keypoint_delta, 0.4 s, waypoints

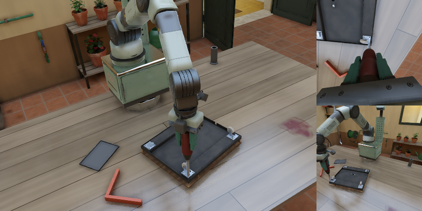R 33 669 714, 0 100 0, 86 0 -51, 35. Camera 869, -5 58 81, 100 9 0

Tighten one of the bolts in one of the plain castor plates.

R500509500531499482471499518
